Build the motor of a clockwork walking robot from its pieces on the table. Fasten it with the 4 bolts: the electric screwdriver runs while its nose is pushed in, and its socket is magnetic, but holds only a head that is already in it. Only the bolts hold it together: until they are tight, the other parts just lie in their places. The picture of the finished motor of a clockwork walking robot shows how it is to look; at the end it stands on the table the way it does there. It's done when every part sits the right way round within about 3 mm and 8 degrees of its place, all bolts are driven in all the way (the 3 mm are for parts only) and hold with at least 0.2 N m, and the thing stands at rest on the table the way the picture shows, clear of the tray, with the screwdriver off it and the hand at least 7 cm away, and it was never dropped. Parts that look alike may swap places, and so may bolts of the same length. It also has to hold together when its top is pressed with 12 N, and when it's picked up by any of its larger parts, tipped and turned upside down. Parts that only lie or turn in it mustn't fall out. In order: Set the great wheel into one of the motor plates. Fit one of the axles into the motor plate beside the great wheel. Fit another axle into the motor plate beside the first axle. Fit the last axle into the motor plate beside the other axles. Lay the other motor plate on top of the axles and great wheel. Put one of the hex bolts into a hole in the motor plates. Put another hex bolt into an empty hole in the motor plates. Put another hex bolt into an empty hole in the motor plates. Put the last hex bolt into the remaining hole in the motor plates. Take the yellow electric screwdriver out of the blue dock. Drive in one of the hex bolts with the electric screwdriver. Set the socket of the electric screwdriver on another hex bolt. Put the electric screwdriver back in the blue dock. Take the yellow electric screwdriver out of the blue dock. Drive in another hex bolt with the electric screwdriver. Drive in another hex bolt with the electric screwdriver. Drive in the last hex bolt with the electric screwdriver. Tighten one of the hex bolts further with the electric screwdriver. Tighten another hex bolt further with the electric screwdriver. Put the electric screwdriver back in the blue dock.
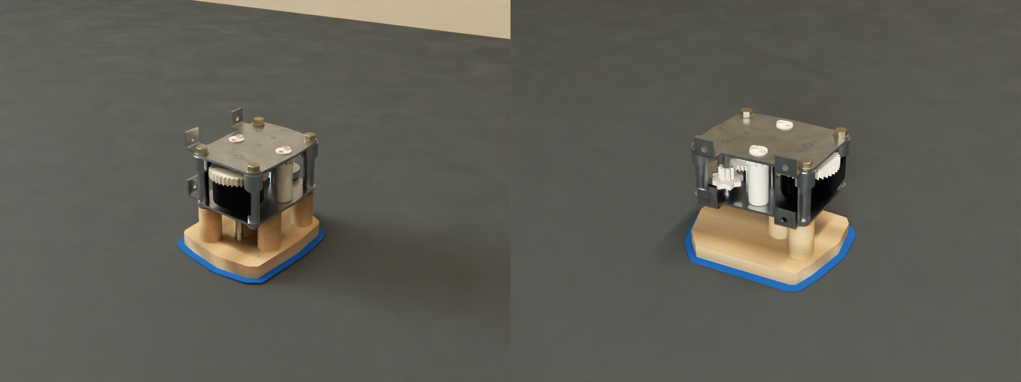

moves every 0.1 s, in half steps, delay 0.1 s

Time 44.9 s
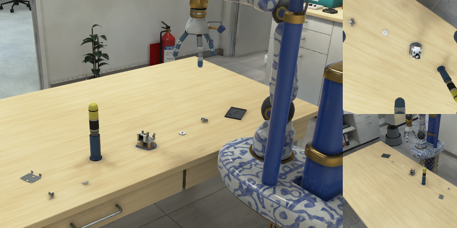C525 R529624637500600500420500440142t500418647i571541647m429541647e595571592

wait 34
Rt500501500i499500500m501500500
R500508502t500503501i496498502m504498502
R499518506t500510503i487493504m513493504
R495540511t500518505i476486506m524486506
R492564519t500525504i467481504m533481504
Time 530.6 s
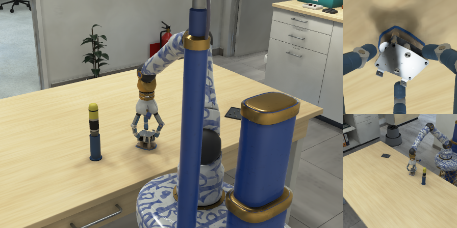C525 R484703633501600500408501540066t500458647i535520646m465520646e526594582

Rt500504499i495497499m505497499
Rt500504500i495498499m505497499
Ri495498499
hold
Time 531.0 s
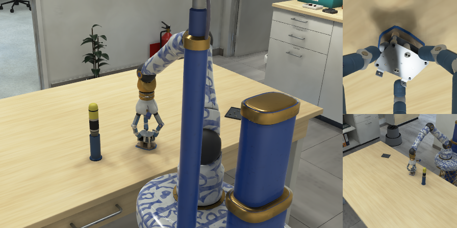C525 R484703633501600500408501540056t500463646i531517646m469518646e526594582

Rm505498499
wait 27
Rm505499499
Ri495499499
hold
hold
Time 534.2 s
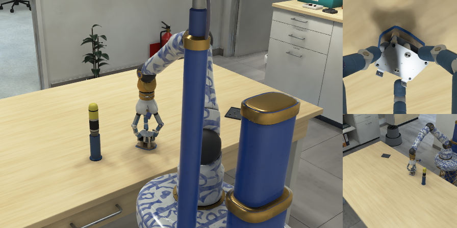C525 R484703633501600500408501540055t500464646i531517646m469518646e526594582

Rt500502499
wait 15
R500498500
Rm505498499
R500498500
R500498500
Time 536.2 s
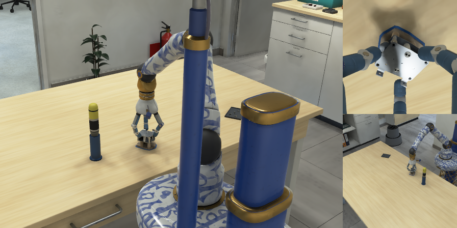C525 R484703633501600500408501540055t500464646i531517646m469518646e526594582

hold
hold
Ri495500500
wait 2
Ri495499499
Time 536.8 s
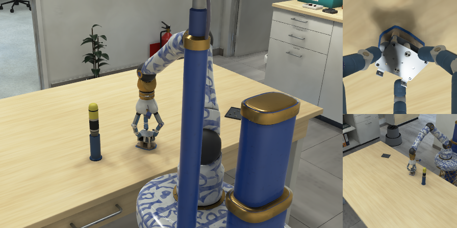C525 R484702633501600500408501540055t500464646i530518646m469518646e526594582

hold
hold
hold
hold
hold
hold
hold
hold
hold
Rt500502500
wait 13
Ri496498499
hold
hold
Ri495499499
hold
hold
hold
hold
hold
hold
hold
hold
hold
hold
Ri495500499
hold
Rm504497500
hold
Ri496499499
Rm505498499
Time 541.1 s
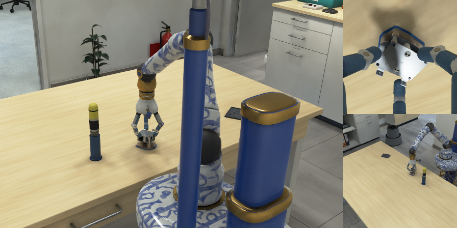C525 R484702633501600499408501540055t500464646i530518646m469517647e526594582

hold
hold
hold
hold
hold
hold
Rm505499499
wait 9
Rm506498499
hold
hold
hold
hold
hold
Ri497499500
hold
Rm506498498
hold
Ri496498499
hold
